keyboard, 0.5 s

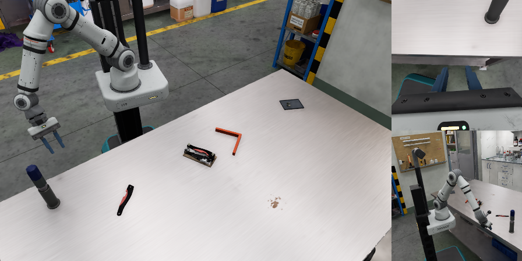R -571 891 789, 39 85 -36, -72 4 -69, 36. Base. Camera 979, 1 70 71, 100 -2 0

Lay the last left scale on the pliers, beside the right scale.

> d62 r18 s35 k4 q26 j8
